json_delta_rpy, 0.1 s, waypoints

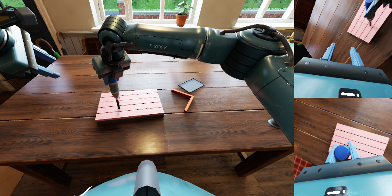R 506 141 194, 39 30 -87, 61 -79 0, 34. L 453 299 277, 63 -11 -77, -74 -38 -56, 48. Base. Head 0 42. Camera 114 0 450, 74 0 -67, 0 -100 0

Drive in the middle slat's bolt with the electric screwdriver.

{"right": {"position": {"x": 18.9, "y": 2.8, "z": 16.1}, "rotation": {"roll": 0.1, "pitch": -0.1, "yaw": -0.5}, "grip": 0.19}, "left": {"position": {"x": -0.6, "y": -0.5, "z": 1.0}, "rotation": {"roll": -0.3, "pitch": -0.1, "yaw": -0.1}}, "base": {"forward": -0.5, "left": 0.2, "turn_left": 0.0}, "head": {"pan": 0.0, "tilt": 0.2}}
